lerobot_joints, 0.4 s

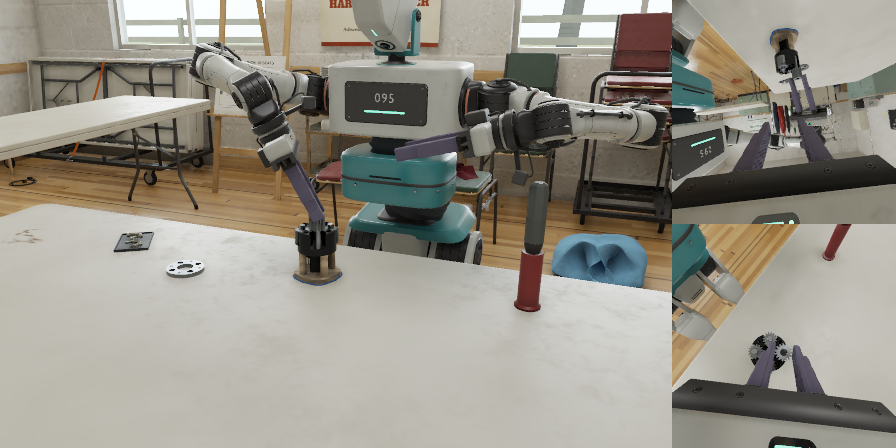R joints 110 24 -108 82 -46 72 -67, 467 -17 150, -19 39 -90, 90 44 0, 31. L joints 78 75 -72 107 158 -62 107, 411 149 273, 0 -97 -26, 100 0 0, 50. Torso joints 252. Base. Camera 1467 507 515, -85 -41 -33, -43 90 -1
{"right_j1.pos": 110.2, "right_j2.pos": 23.6, "right_j3.pos": -108.3, "right_j4.pos": 81.8, "right_j5.pos": -46.3, "right_j6.pos": 72.4, "right_j7.pos": -67.3, "right_grip.pos": 24, "left_j1.pos": 78.4, "left_j2.pos": 75.1, "left_j3.pos": -72.0, "left_j4.pos": 107.0, "left_j5.pos": 158.1, "left_j6.pos": -62.4, "left_j7.pos": 107.1, "left_grip.pos": 39, "t1.pos": 252.0, "forward.pos": 0.0, "left.pos": 0.0, "turn_left.pos": 0.0}

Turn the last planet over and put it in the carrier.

{"right_j1.pos": 109.1, "right_j2.pos": 23.7, "right_j3.pos": -109.1, "right_j4.pos": 82.5, "right_j5.pos": -46.9, "right_j6.pos": 70.7, "right_j7.pos": -67.5, "right_grip.pos": 0, "left_j1.pos": 77.9, "left_j2.pos": 75.2, "left_j3.pos": -72.1, "left_j4.pos": 107.1, "left_j5.pos": 158.2, "left_j6.pos": -62.2, "left_j7.pos": 106.3, "left_grip.pos": 39, "t1.pos": 255.5, "forward.pos": 0.0, "left.pos": 0.0, "turn_left.pos": 0.0}
